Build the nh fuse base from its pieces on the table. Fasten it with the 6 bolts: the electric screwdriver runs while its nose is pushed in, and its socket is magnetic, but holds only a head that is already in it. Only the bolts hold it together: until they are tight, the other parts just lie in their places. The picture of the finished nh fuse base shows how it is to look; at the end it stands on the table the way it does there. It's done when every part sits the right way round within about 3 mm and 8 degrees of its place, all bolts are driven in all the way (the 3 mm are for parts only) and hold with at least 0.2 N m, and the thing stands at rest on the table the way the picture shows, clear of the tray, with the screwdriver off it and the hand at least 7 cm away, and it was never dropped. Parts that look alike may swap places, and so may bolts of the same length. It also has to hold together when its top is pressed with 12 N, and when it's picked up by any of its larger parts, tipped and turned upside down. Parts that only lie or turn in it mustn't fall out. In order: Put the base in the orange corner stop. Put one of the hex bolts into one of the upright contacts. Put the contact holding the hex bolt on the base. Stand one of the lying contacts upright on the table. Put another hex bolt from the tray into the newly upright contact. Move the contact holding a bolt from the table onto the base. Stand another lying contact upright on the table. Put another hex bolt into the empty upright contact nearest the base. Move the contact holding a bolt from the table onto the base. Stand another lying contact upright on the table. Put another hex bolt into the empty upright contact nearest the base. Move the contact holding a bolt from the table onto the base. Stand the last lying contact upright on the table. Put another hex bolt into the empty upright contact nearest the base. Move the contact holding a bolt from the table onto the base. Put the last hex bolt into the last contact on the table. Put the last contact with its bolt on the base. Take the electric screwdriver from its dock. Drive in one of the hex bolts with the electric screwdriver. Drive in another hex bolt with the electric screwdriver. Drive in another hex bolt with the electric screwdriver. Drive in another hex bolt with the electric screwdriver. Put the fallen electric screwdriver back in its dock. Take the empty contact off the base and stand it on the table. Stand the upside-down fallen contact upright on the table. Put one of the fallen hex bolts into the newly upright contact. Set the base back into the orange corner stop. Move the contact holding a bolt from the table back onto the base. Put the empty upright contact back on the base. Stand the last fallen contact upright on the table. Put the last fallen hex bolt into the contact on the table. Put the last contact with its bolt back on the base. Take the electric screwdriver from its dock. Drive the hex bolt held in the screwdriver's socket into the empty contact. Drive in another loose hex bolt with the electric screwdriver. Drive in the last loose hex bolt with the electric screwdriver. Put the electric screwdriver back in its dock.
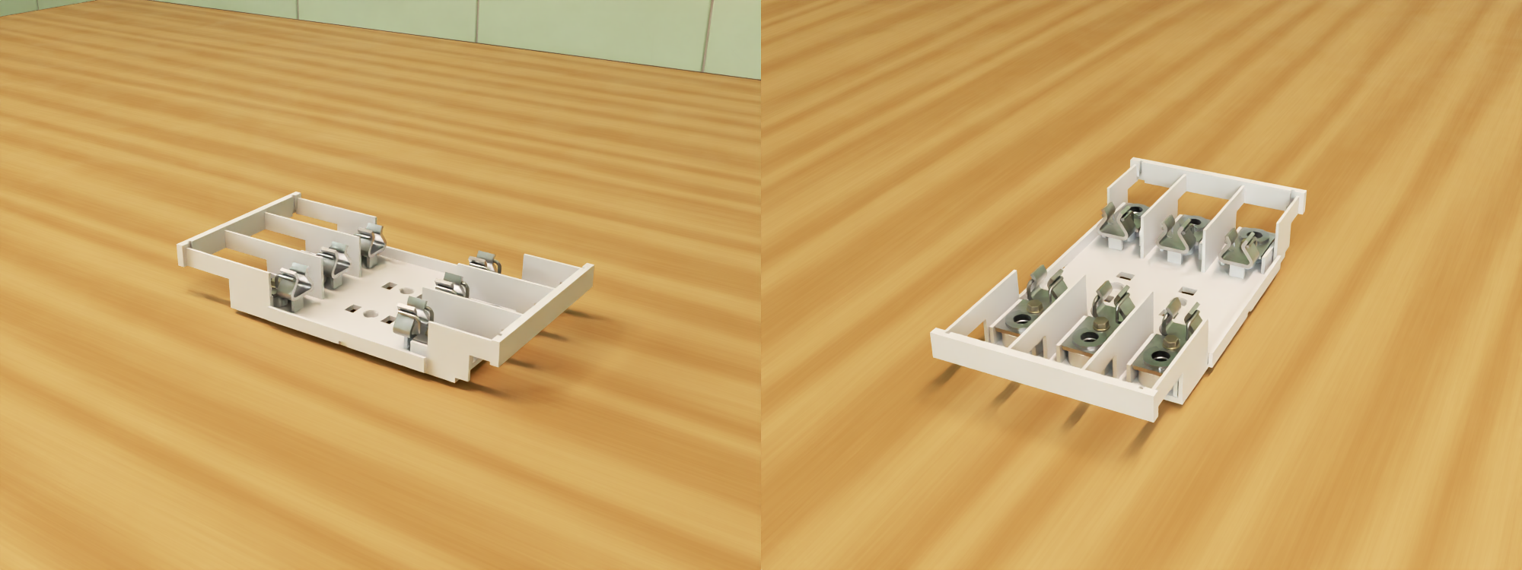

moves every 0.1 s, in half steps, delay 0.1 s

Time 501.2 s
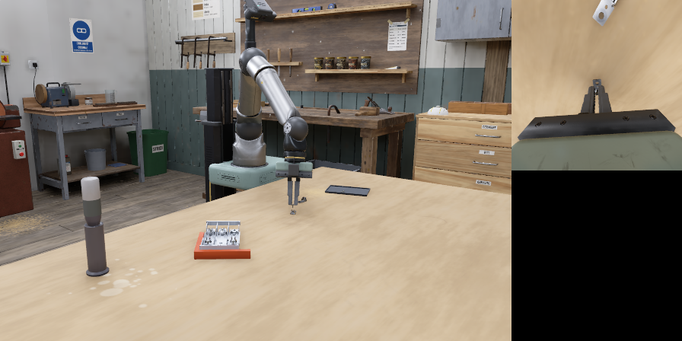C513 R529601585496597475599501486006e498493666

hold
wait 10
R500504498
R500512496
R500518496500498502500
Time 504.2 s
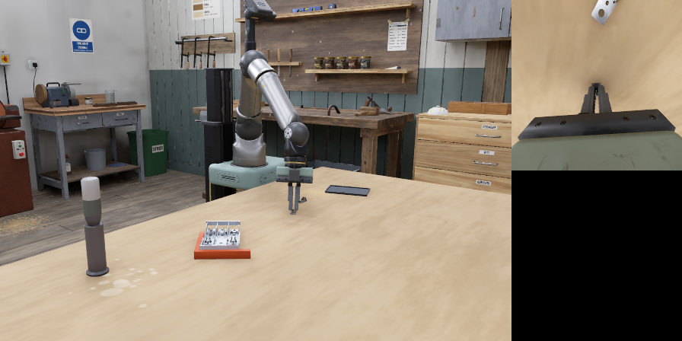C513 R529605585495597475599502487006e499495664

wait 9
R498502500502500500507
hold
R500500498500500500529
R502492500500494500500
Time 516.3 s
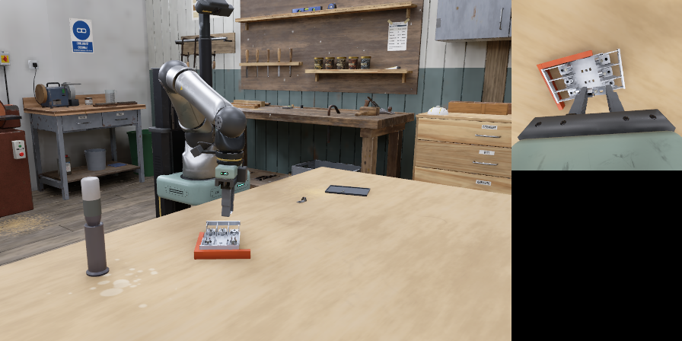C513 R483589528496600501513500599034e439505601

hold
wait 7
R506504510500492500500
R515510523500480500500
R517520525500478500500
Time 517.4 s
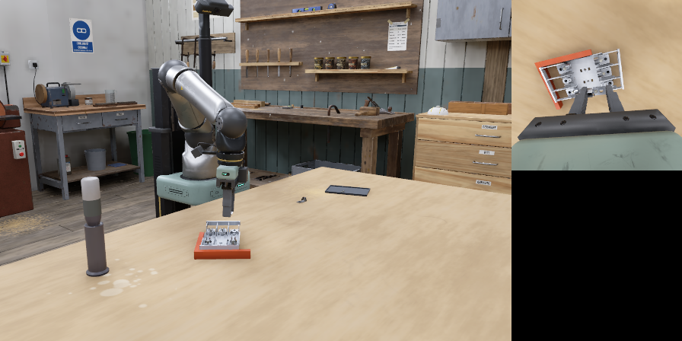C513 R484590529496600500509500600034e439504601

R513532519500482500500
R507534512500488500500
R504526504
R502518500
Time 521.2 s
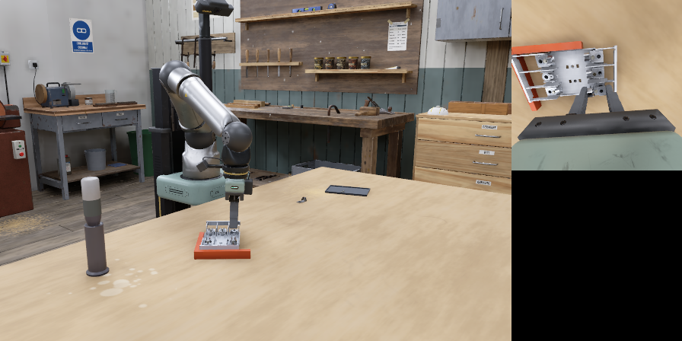C513 R486599534496600502497498600034e440505600

R500518500
R502512500
hold
hold
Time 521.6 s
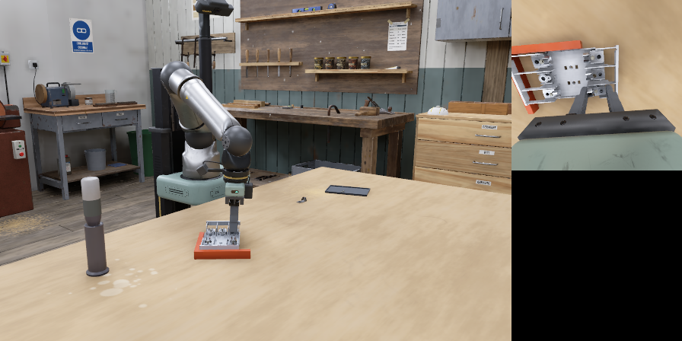C513 R486602534496600502497498600034e441505600

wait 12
B500501499
hold
hold
hold
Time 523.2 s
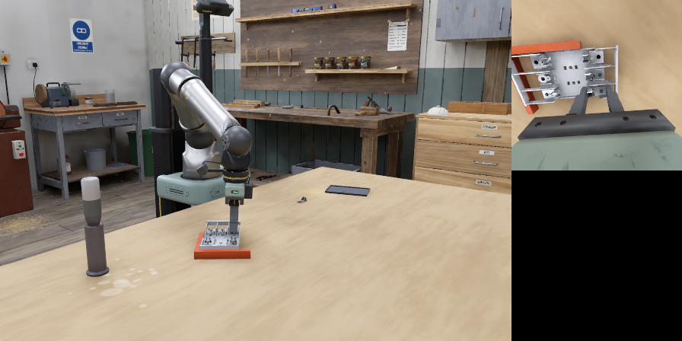C513 R486602534496600502497498600034e441505600

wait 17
R500504500
R500510500
R500512500e500512500
hold
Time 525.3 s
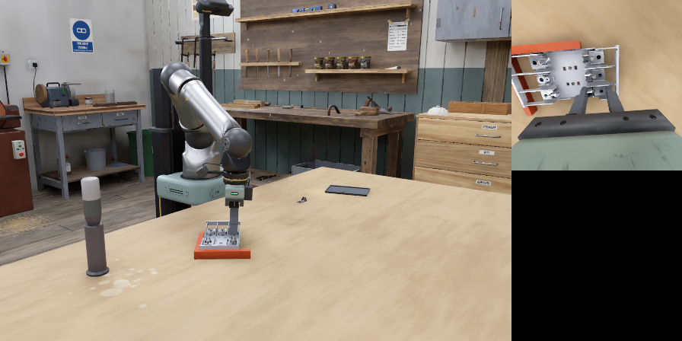C513 R486604534496600502497498600034e441506600

hold
hold
hold
hold
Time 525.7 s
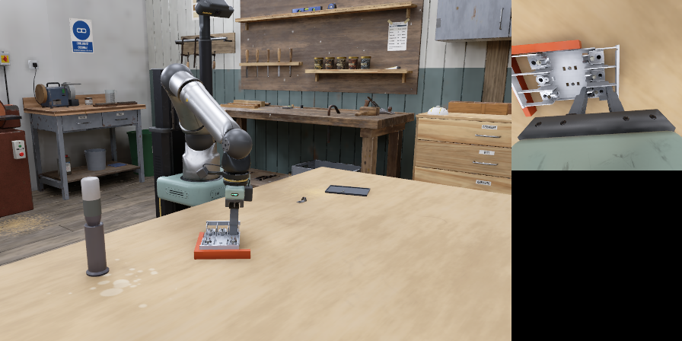C513 R486604534496600502497498600034e441507600

hold
hold
hold
hold
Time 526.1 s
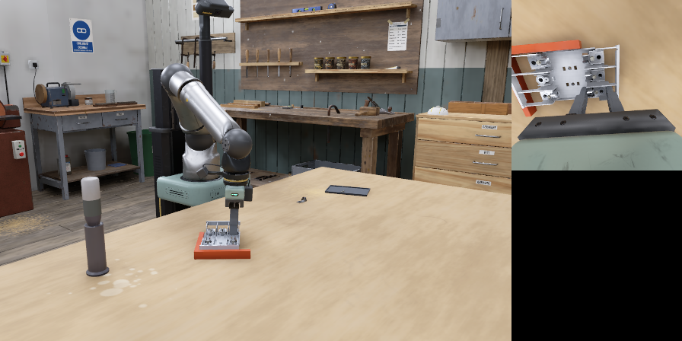C513 R486604534496600502497498600034e441507600

hold
hold
hold
hold
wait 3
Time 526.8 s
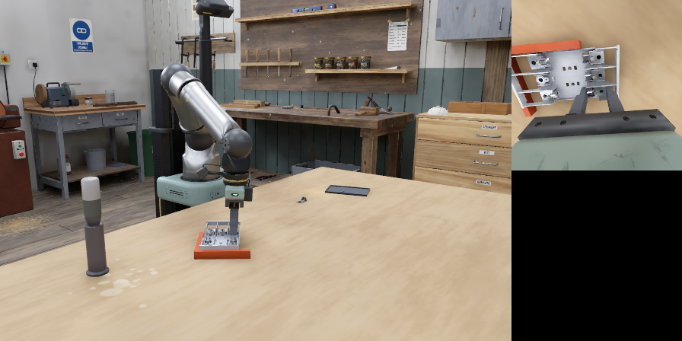C513 R486604534496600502497498600034e441507600

hold
R500500500500500500505
hold
hold
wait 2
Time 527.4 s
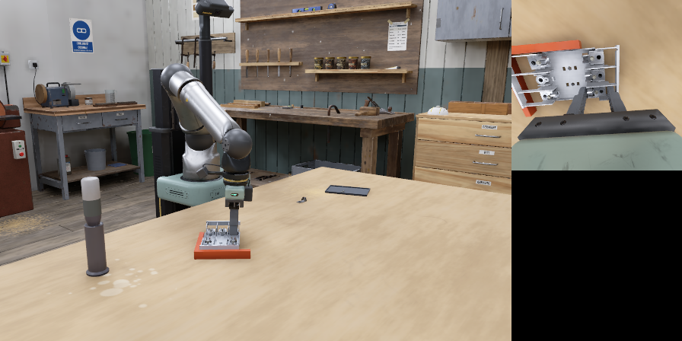C513 R486604534496600502497498600039e441507600

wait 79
R500494500
R500484500e500484500
R500472500e500470500
R500462500e500460498
R500452500e500452500
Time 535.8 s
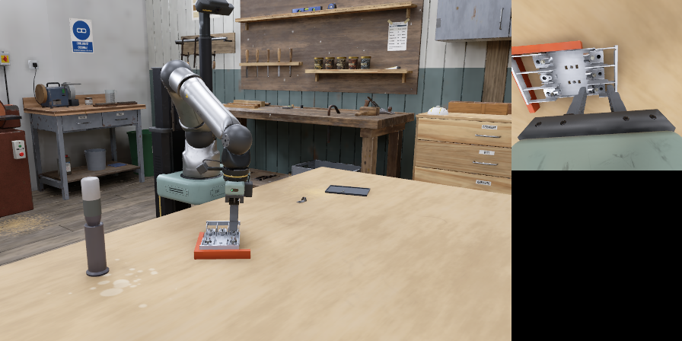C513 R486600534496600501497498600039e441503600

R500442500e500442500
R500438500e500436498
R500434500e500428494
R500434500e498424492
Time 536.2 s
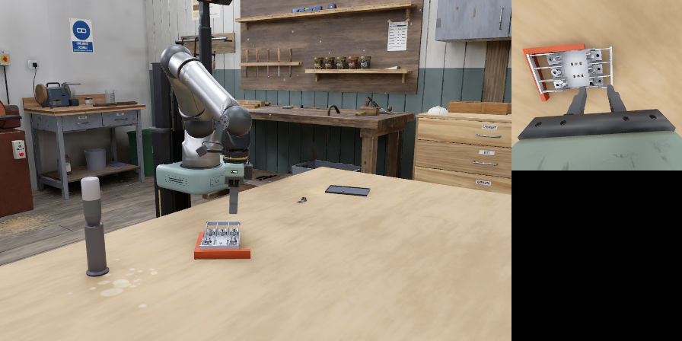C513 R486588534496600501497498600039e441492601

R500436500e495420486
R500440498e495420482
R500444498e495422480
R502454500e493426476
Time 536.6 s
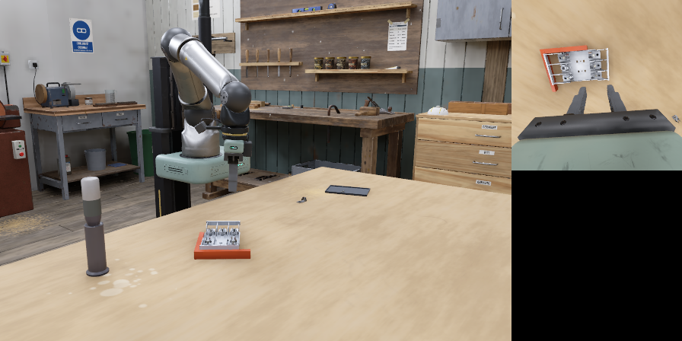C513 R486573534496600501497499600039e442480603

R500464500e491434474
R500476500e491446474
R500488500e493460478
Re495476482
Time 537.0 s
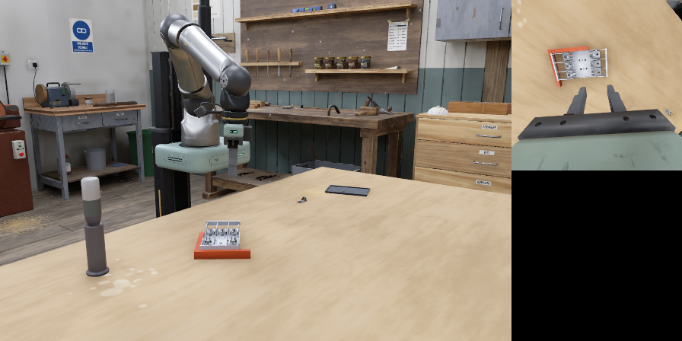C513 R486564534496600501497499600039e442471602

hold
hold
hold
hold
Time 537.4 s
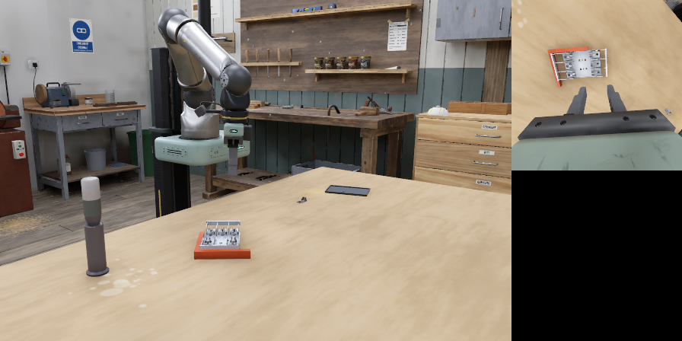C513 R486564534496600502497498600039e441468600

hold
hold
B500506500
B500518500
B500531500
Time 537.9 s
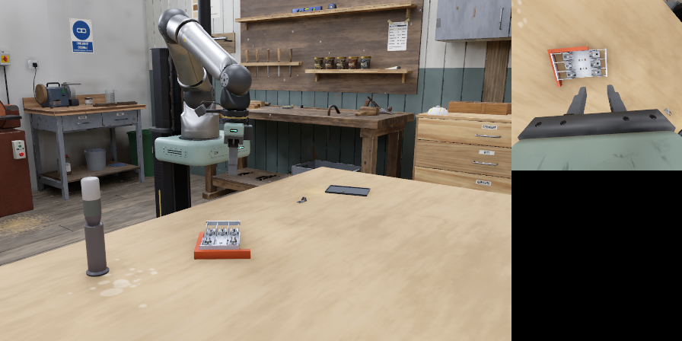C513 R486564535496600502497498600039e442468601

B501541500
B502550500
B501556501
B501561501
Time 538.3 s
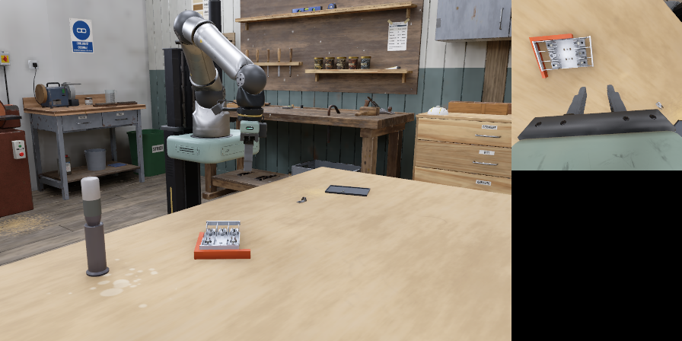C513 R498564548496600502497498600039e453468614

B502562500
B502562500
B501558500
B501552500
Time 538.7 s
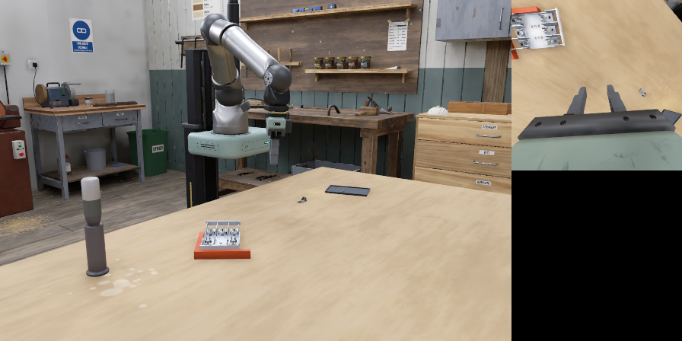C513 R515564570496600501497498600039e470468636

B501543500
B501534500
B501523500
B500511500
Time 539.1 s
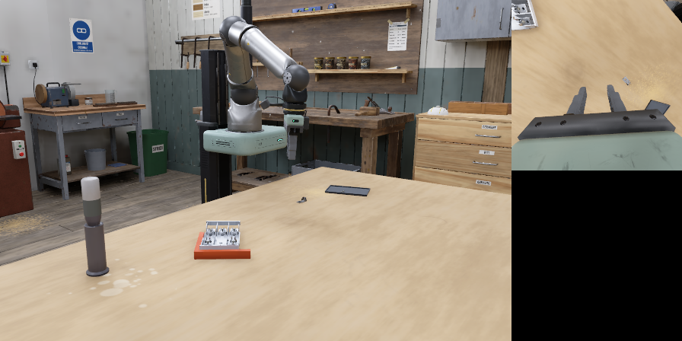C513 R528564586496600501497499600039e483468652

hold
hold
hold
hold
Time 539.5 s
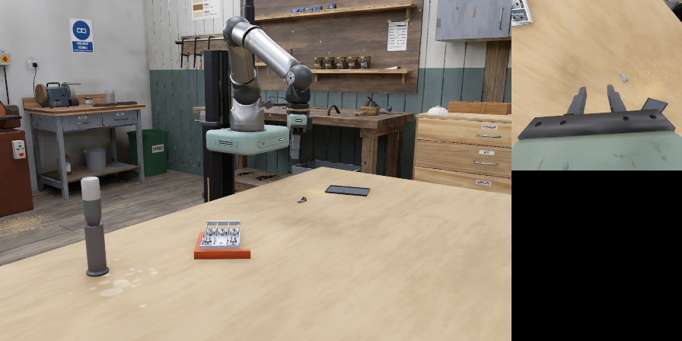C513 R530564588496600501497498600039e485468654

hold
hold
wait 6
R502500502500500500497
R515508517
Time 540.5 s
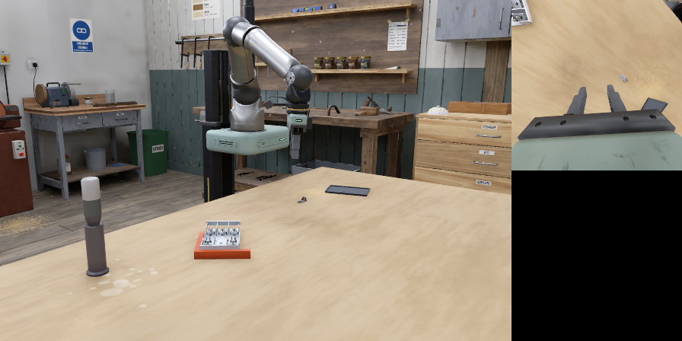C513 R530564588496600502497498600039e485468654

R530518537500502498497
R544526552500504498500
R555532562500504498497
R563536567500504498500
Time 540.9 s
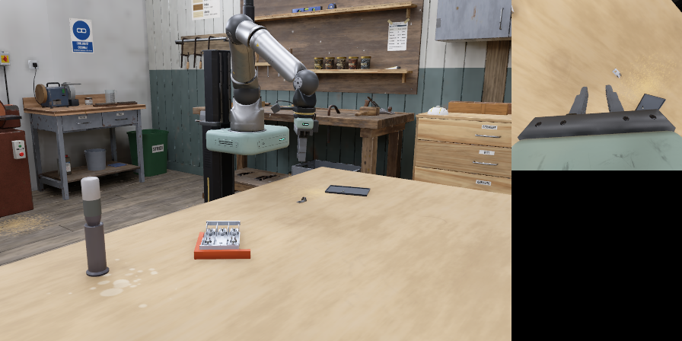C513 R537569597497600501499499600030e487466655

R563536569498504498497
R563536569498504496500e534496504
R565534569500504496497
R567534567500504498500
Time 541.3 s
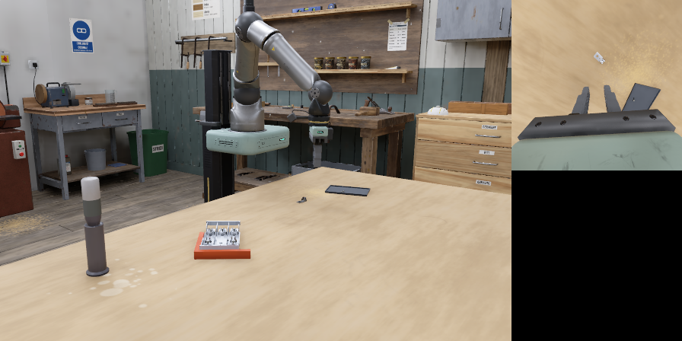C513 R552577613499600500502500600024e495464657

R567532567500504500497
R557532559501504516500
R544530550502504534497
R540528542504502552500e616552501
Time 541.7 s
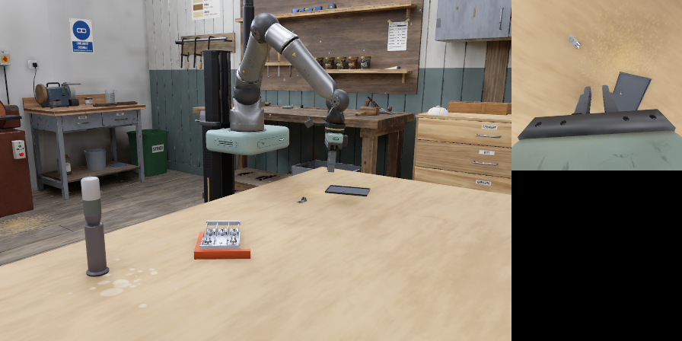C513 R565584626491600501505500600018e509465658

R532524537505502564497
R532522535505502570500
R532518535505502570500
R532518535505502568500
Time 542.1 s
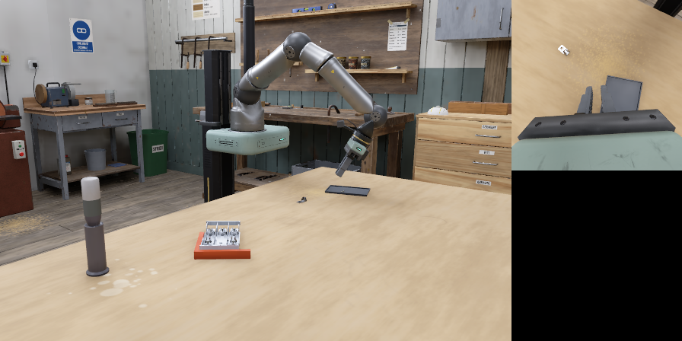C513 R573589635445584505507499600015e537480660

R534522532505502566500
R529526527504500554500
R519532519504500538503
R506530510503500520500
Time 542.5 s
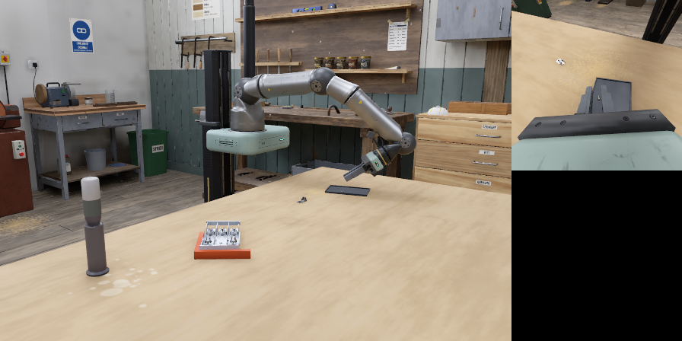C513 R580595641415552508509500600015e561510668

R502526502502500506497
R500516500
R500510500
R500504500
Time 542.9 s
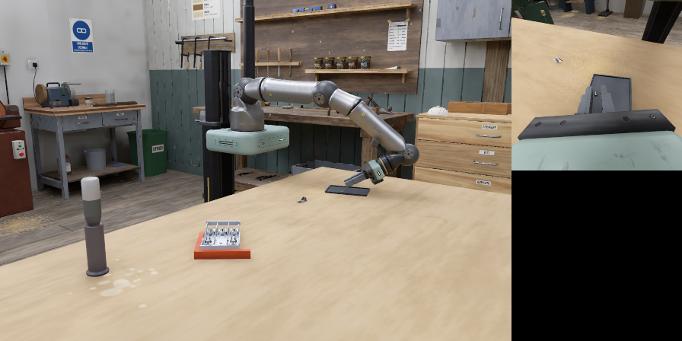C513 R580600642412547508509499600015e564522671

R500502500
hold
R500500500500500500503
R500500500
R500500500500500500497
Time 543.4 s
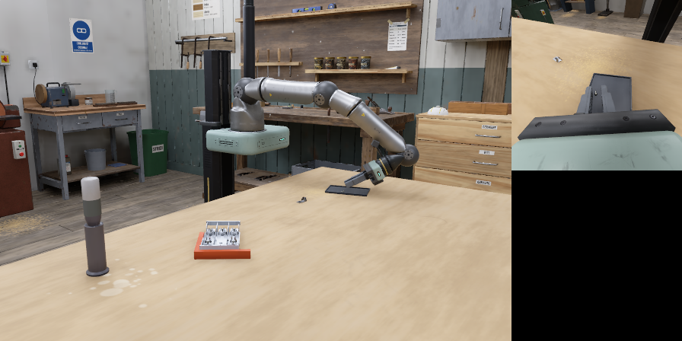C513 R580600642412547508509499600018e564522671

hold
hold
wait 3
R500500500500500500503
hold
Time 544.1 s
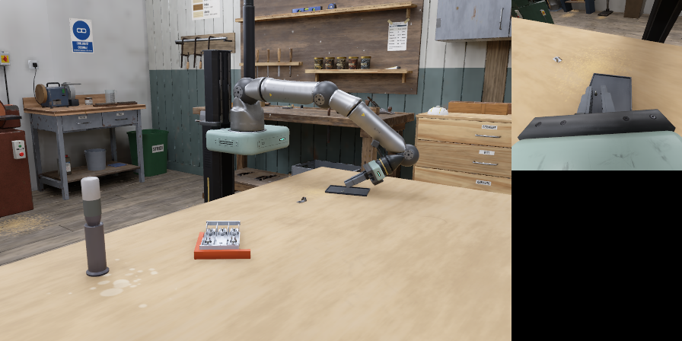C513 R580600642412547508509499600015e564522671

hold
R500500500500500500497
hold
hold
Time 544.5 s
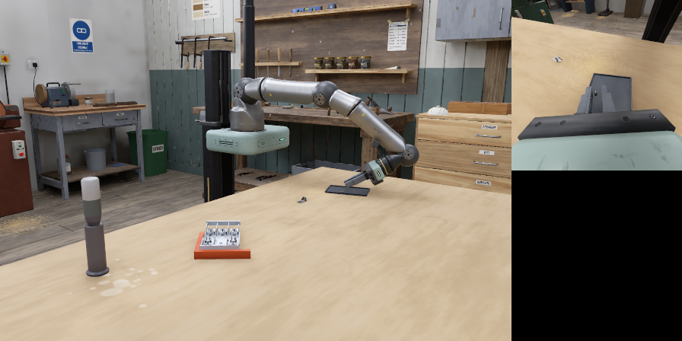C513 R580600642412547508509499600015e564522671

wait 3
R500500500500500500503
R500502500
R494514498500500500497
R490524496
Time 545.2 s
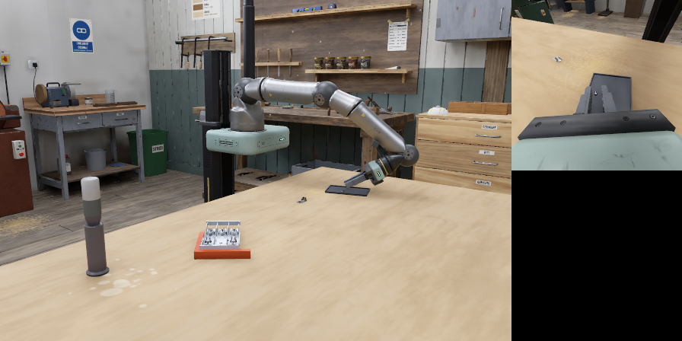C513 R580600642412547508509499600018e564522671

R490520496
R494510498
R498506500
R498504500
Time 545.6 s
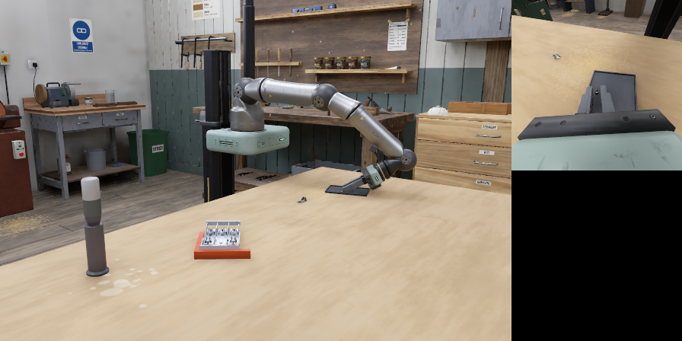C513 R578604641412547508509499600014e564525671

R498504500
hold
R498504500
R498506498
hold
